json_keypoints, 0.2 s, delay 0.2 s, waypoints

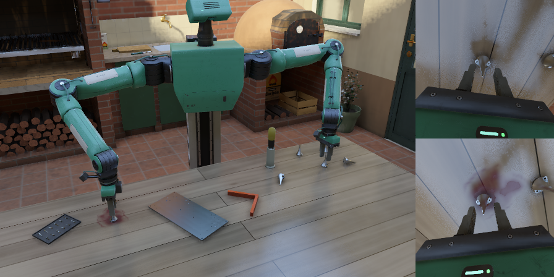R 523 -436 812, 0 0 -100, -100 0 0, 36. L 254 547 812, -1 -1 -100, -95 -32 1, 37. Base. Camera 1727 -216 1637, -90 12 -42, 14 99 -2
{"right": {"points": [523.9, -435.8, 932.4, 551.4, -436.2, 812.3, 495.4, -436.1, 812.5]}, "left": {"points": [254.7, 547.9, 931.9, 227.2, 537.9, 812.2, 280.8, 556.0, 811.7]}, "base": [0.0, 0.0, 0.000]}

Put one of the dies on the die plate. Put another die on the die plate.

{"right": {"points": [523.4, -437.1, 933.7, 550.6, -436.7, 813.5, 494.6, -437.3, 813.9]}, "left": {"points": [254.4, 546.9, 929.2, 227.2, 537.1, 809.3, 280.8, 555.3, 809.0]}}
